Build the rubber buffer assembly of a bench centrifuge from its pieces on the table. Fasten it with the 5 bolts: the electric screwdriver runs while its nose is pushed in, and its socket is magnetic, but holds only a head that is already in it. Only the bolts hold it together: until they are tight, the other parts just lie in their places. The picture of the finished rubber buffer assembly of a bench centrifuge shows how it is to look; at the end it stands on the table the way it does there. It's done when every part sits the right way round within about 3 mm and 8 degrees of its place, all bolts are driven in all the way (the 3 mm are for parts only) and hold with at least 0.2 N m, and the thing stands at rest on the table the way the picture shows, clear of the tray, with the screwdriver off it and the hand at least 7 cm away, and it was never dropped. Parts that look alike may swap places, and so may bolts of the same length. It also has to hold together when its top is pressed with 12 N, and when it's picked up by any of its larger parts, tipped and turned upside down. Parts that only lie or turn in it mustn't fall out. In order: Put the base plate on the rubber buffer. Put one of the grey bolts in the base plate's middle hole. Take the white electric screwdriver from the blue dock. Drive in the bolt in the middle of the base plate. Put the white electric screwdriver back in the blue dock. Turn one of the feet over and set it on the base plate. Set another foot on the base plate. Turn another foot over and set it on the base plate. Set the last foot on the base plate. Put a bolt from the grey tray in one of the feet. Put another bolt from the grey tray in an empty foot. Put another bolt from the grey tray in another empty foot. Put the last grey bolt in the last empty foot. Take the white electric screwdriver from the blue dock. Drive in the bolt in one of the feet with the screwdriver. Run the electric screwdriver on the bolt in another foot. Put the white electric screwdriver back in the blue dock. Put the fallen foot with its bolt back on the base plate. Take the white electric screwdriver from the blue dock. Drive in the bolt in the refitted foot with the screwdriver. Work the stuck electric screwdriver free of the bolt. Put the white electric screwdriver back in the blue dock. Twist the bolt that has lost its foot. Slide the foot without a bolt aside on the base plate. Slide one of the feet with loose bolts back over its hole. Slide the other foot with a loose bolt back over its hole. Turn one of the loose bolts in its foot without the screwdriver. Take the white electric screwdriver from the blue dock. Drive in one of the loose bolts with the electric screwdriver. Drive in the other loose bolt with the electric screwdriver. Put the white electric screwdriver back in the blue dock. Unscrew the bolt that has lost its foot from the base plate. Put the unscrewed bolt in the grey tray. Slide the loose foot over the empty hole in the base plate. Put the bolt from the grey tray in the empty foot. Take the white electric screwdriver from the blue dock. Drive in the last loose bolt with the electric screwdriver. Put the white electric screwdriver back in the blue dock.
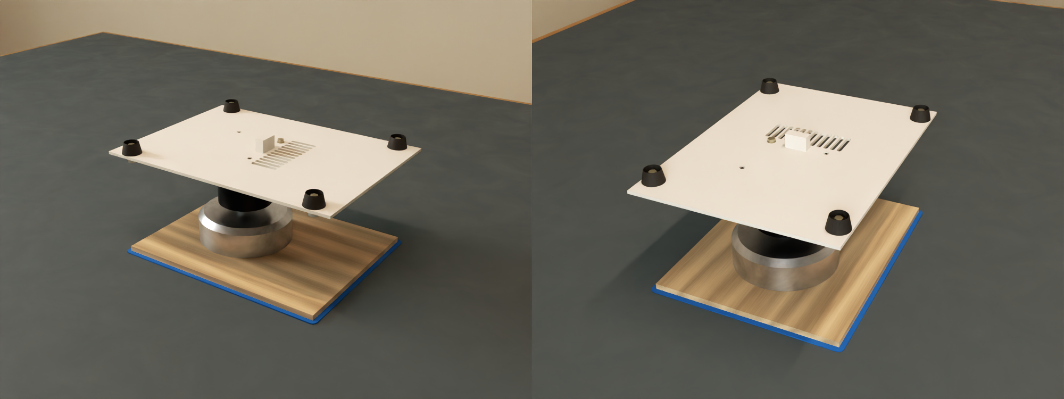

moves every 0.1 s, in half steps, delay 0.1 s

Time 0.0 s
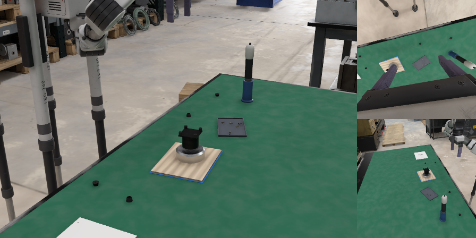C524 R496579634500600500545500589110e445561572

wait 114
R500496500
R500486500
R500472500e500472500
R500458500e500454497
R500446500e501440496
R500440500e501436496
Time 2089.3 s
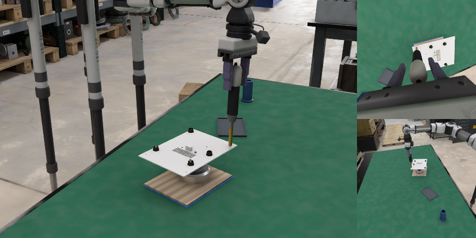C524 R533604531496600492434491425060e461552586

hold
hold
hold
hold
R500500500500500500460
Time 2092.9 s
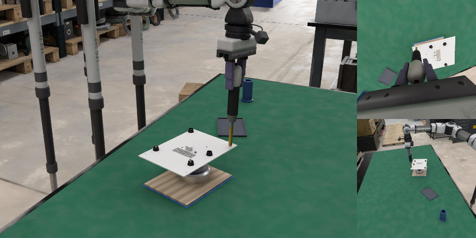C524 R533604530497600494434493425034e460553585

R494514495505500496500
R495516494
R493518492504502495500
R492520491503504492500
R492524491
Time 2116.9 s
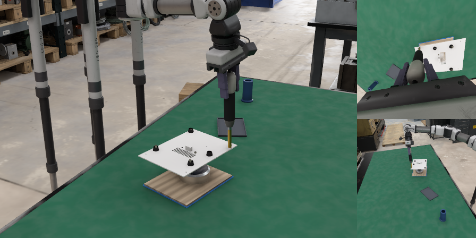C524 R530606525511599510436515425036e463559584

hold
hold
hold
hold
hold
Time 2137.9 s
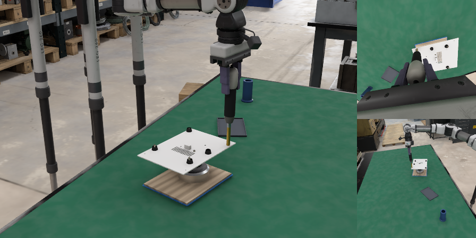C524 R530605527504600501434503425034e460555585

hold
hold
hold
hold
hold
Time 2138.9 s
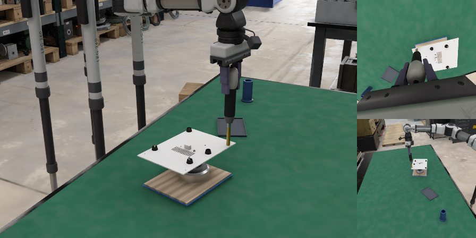C524 R530605527504600501434503425034e460555585

hold
hold
hold
hold
hold
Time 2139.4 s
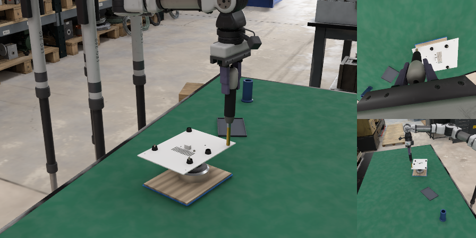C524 R530605527504600501434503425034e460555585

hold
hold
hold
hold
hold
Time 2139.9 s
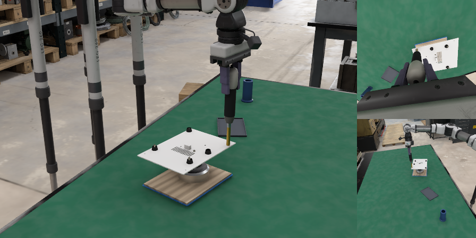C524 R530605527503600501434503425034e460555585

hold
hold
hold
hold
hold
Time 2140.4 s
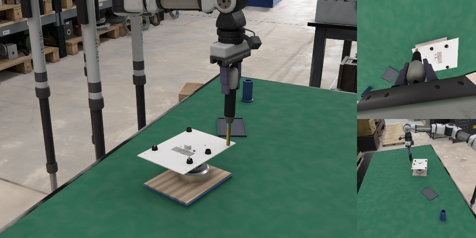C524 R530605527503600501434503425034e460555585

hold
R494500501
R497502500
R498502499504500501500
R501502498506500502500
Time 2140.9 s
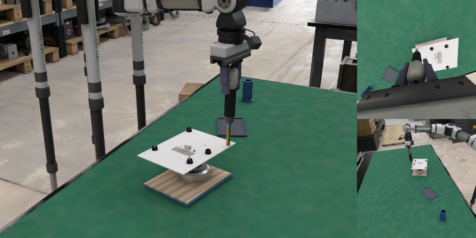C524 R531605527503600501434503425034e461555585

R501500498506500502500
R500498500506500502500
R497496500
hold
hold
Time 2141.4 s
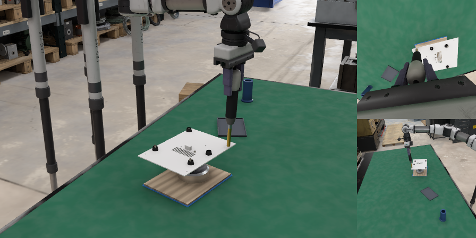C524 R532605526501600503434503425034e464556585

hold
hold
hold
hold
hold
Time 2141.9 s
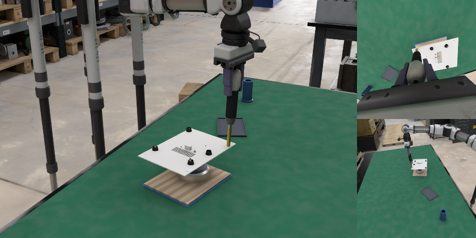C524 R532605526501600503434503425034e464556585

hold
hold
hold
R496494499
R496496499503502500500
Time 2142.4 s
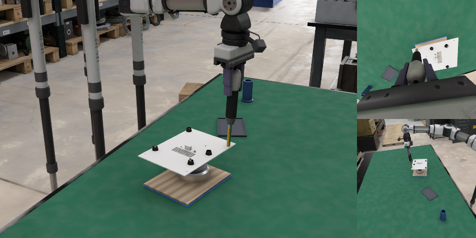C524 R532605526500600503434503425034e464556585

R497496500502502501500
R497496500
R497496500502500501500
R497496500
hold
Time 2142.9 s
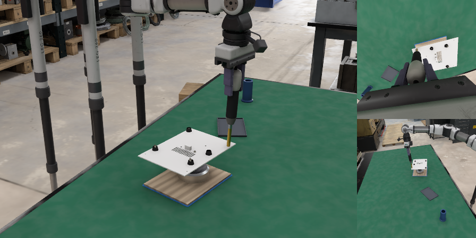C524 R532605526499600503434502425034e466556585

hold
hold
hold
hold
hold
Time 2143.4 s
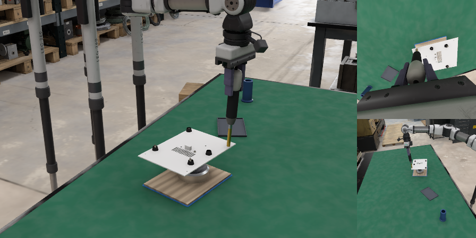C524 R532605526499600503434502425034e466556585

hold
hold
hold
hold
R497496500
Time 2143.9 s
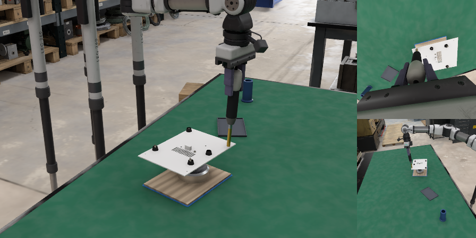C524 R532605526499600503434502425034e466556585

R498496499502500501500
hold
R500496497
R498496499503502502500
hold
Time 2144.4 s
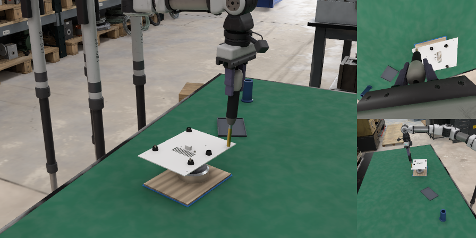C524 R533606526498600503434501424034e467556585

R498496499
hold
hold
hold
hold
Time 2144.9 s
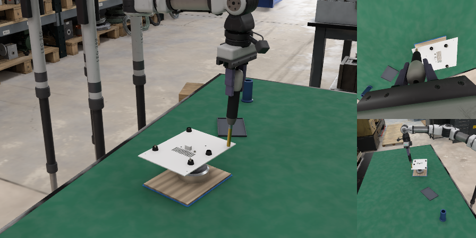C524 R533606526498600503434501425034e468556585

hold
hold
hold
hold
hold
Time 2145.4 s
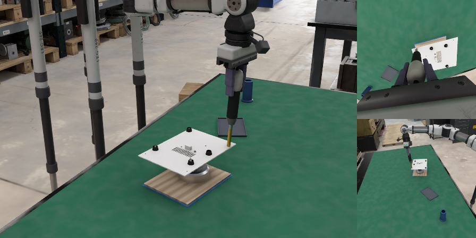C524 R533606526497600503434501425034e468556585

hold
R499496502
hold
R498494503500500500500
hold
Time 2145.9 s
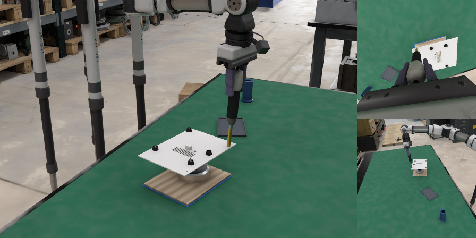C524 R533606526497600503434501425034e467555585

R498494503
hold
hold
hold
hold
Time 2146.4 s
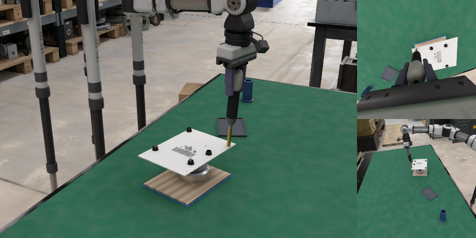C524 R533606526498600503434500425034e467555585

hold
hold
hold
hold
hold
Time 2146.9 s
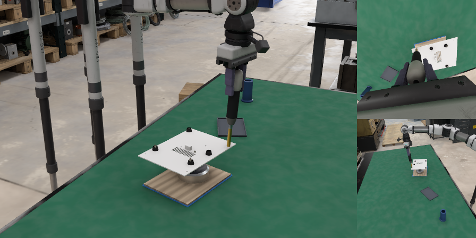C524 R533606526497600503434500425034e467555585

hold
hold
R499496502502500501500
hold
R498496499
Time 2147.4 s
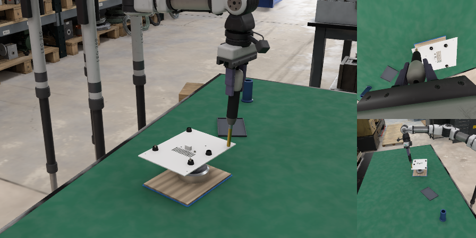C524 R533606526497600502434500425034e468555585

R497498500503500500500
R497498500
hold
hold
hold
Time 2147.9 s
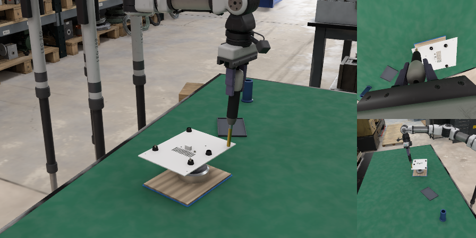C524 R533606526497600503434500425034e468555585

hold
hold
hold
hold
hold
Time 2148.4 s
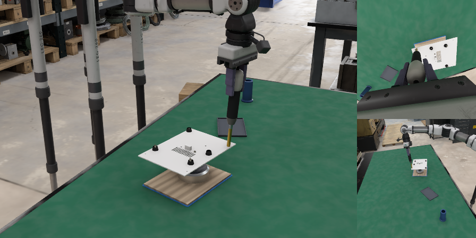C524 R533606526496600503434500425034e468555585

hold
hold
hold
hold
hold
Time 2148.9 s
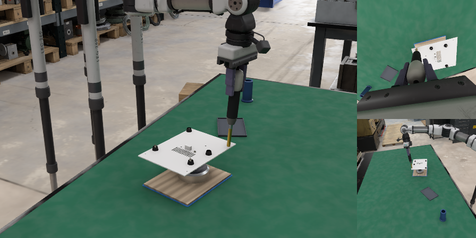C524 R533606526496600503434500425034e468555585

hold
hold
hold
hold
hold
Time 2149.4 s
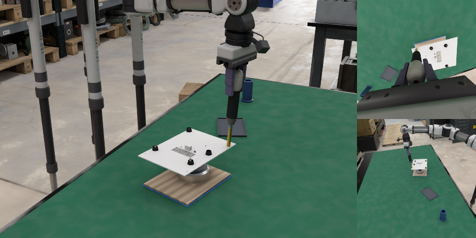C524 R533606526497600503434500425034e467555585

hold
hold
hold
hold
hold
